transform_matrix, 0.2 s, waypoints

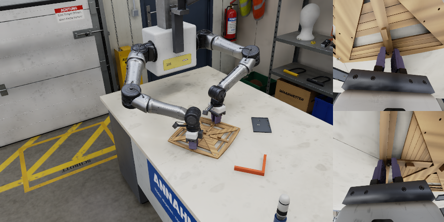R 591 -226 27, 0 0 -100, -66 75 0, 17. L 471 14 29, 0 0 -100, -100 -6 0, 17. Base. Camera 1524 -851 896, -77 40 -51, 49 87 -6
right matrix: -0.747 -0.665 0.002 0.591 -0.665 0.747 0.001 -0.226 -0.002 0.000 -1.000 0.027; gripper: 0.017
left matrix: 0.061 -0.998 0.001 0.471 -0.998 -0.061 0.001 0.014 -0.001 -0.001 -1.000 0.029; gripper: 0.017
base: 0.000 0.000 0.000

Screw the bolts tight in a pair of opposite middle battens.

right matrix: -0.347 -0.938 -0.003 0.591 -0.938 0.347 0.003 -0.226 -0.001 0.004 -1.000 0.026
left matrix: 0.523 -0.852 0.000 0.472 -0.852 -0.523 0.001 0.014 -0.001 0.000 -1.000 0.028
